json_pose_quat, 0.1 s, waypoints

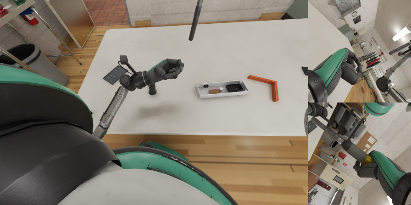R 442 121 512, 57 82 -8, -82 57 -9, 0, tips 35 61 104, 20 35 71, 6 35 71, -9 30 66, -21 29 64. L 407 70 234, -9 -97 23, -100 9 -1, 0, tips 18 -39 106, 19 -51 108, 7 -43 70, -10 -40 63, -21 -40 57. Base. Head 26 54. Camera 124 31 502, 41 25 -88, 43 -90 -6
{"right": {"position": [0.442, 0.121, 0.512], "rotation": [0.618, -0.369, 0.634, 0.285], "gripper": 0.000, "thumb": [0.035, 0.061, 0.104], "index": [0.020, 0.035, 0.071], "middle": [0.006, 0.035, 0.071], "ring": [-0.009, 0.030, 0.066], "little": [-0.021, 0.029, 0.064]}, "left": {"position": [0.407, 0.070, 0.234], "rotation": [0.576, 0.415, -0.459, 0.534], "gripper": 0.000, "thumb": [0.018, -0.039, 0.106], "index": [0.019, -0.051, 0.108], "middle": [0.007, -0.043, 0.070], "ring": [-0.010, -0.040, 0.063], "little": [-0.021, -0.040, 0.057]}, "base": [0.000, 0.000, 0.000], "head": [0.446, 0.941]}

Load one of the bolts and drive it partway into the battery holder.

{"right": {"position": [0.441, 0.121, 0.513], "rotation": [0.614, -0.372, 0.636, 0.284], "thumb": [0.034, 0.063, 0.103], "index": [0.021, 0.043, 0.056], "middle": [0.004, 0.043, 0.056], "ring": [-0.011, 0.041, 0.054], "little": [-0.022, 0.039, 0.047]}, "left": {"position": [0.406, 0.065, 0.235], "rotation": [0.583, 0.410, -0.450, 0.538], "thumb": [0.018, -0.041, 0.106], "middle": [0.006, -0.043, 0.071], "ring": [-0.010, -0.040, 0.064], "little": [-0.021, -0.039, 0.058]}, "head": [0.433, 0.942]}
